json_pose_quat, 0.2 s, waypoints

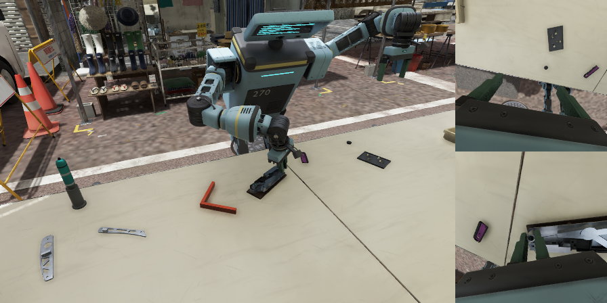R 533 -148 809, -13 24 -96, 48 -83 -28, 15. L 443 395 1089, 0 0 -100, 0 -100 0, 110. Base. Camera 1271 -613 1413, -81 26 -52, 32 95 -3
{"right": {"position": [0.533, -0.148, 0.809], "rotation": [0.135, -0.956, -0.257, 0.033], "gripper": 0.015}, "left": {"position": [0.443, 0.395, 1.089], "rotation": [0.000, -1.000, 0.000, -0.002], "gripper": 0.110}, "base": [0.000, 0.000, 0.000]}

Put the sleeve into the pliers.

{"right": {"position": [0.532, -0.147, 0.808], "rotation": [0.129, -0.957, -0.257, 0.032], "gripper": 0.000}}
